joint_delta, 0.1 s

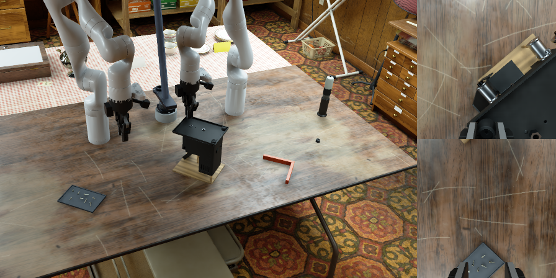R joints -40 20 -57 97 18 73 69, 440 -316 281, 0 0 -100, 100 0 0, 35. L joints 66 21 16 96 -6 64 42, 314 -19 227, 0 1 -100, 100 1 0, 17. Camera 1738 -633 1211, -73 36 -58, 41 91 5

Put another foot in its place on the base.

L499502499507499490501483
